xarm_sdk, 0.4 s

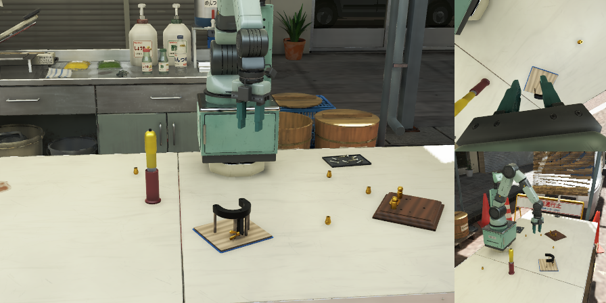R 353 -3 258, 0 0 -100, 57 82 0, 42. Camera 1838 -210 707, -94 9 -33, 9 100 1
arm.set_servo_cartesian([353.2, -3.4, 258.0, -179.7, 0.0, 145.0])
arm.set_gripper_position(376)

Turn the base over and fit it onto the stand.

arm.set_servo_cartesian([352.6, 81.0, 224.7, -179.8, 0.2, 137.7])
